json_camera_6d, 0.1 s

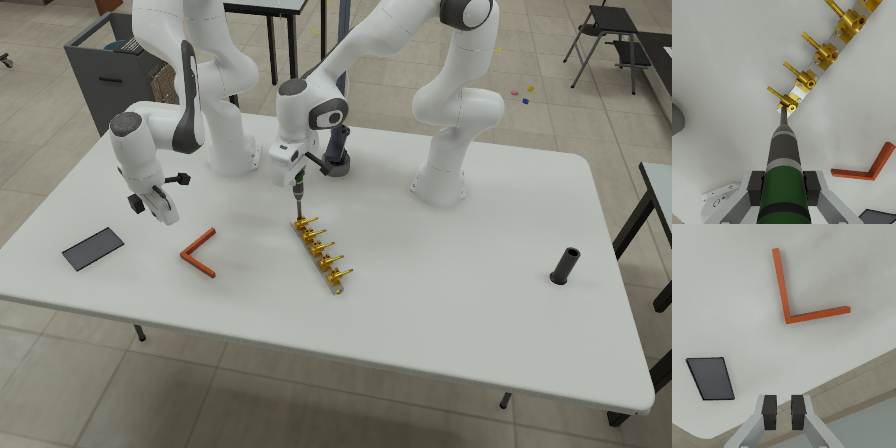R -466 -26 1244, -2 70 72, 70 53 -49, 12. L -108 -134 1339, -2 69 73, -46 64 -62, 31. Camera 1075, 2 -70 -72
{"right": {"position": [-0.466, -0.026, 1.244], "rotation": [0.717, -0.490, 0.495, 0.697, 0.525, -0.489], "gripper": 0.012}, "left": {"position": [-0.108, -0.134, 1.339], "rotation": [0.886, 0.348, -0.305, -0.462, 0.637, -0.617], "gripper": 0.031}}

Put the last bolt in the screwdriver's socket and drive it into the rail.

{"right": {"position": [-0.466, -0.027, 1.244], "rotation": [0.717, -0.491, 0.495, 0.697, 0.525, -0.488], "gripper": 0.012}, "left": {"position": [-0.107, -0.132, 1.342], "rotation": [0.887, 0.348, -0.305, -0.462, 0.633, -0.621], "gripper": 0.000}}
